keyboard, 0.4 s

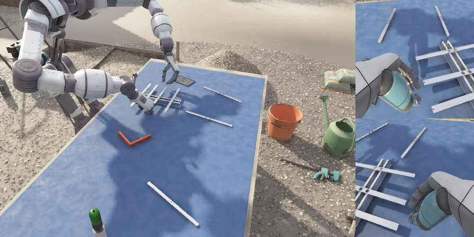R -184 910 1331, -18 83 53, 88 37 -28, 12, tips 21 42 153, 34 74 154, 9 74 154. L -67 910 1686, -46 83 -33, -88 -38 28, 12, tips 21 -42 153, 34 -74 154, 9 -74 154. Base. Camera 968, 1 59 81, 100 -2 0

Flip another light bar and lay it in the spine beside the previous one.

R> d1 f12 w8 e1 L> d1 f11 s9 e1
